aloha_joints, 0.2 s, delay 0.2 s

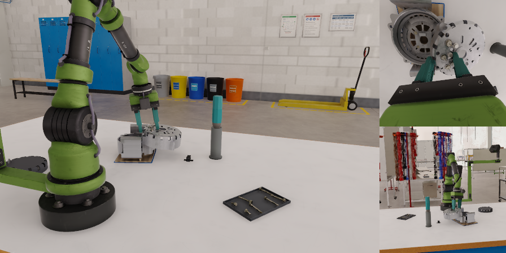R joints -7 15 -4 116 -20 49 145, 385 7 112, 13 -9 -99, 51 -85 14, 48. Camera -504 -452 383, 91 31 -26, 33 -94 1
[-0.126, 0.258, -0.061, 2.025, -0.342, 0.864, 2.525, 0.51]

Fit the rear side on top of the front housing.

[-0.245, 0.268, -0.096, 2.027, -0.515, 0.877, 2.721, 0.44]
